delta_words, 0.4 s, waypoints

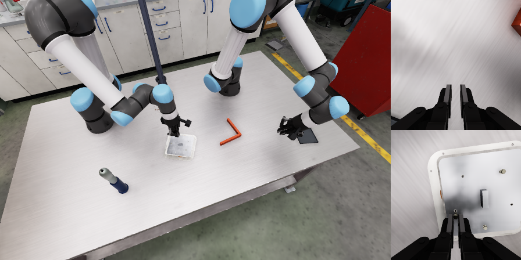R -127 771 532, 9 100 -3, -28 -1 -96, 6. L 416 753 519, -32 91 26, -75 -41 52, 12. Camera 829, -3 81 58, 100 4 0

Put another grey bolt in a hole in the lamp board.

R right 0 close 6 L right 93 down 1 away 39 tipaway 4 ccw 19 tipright 20
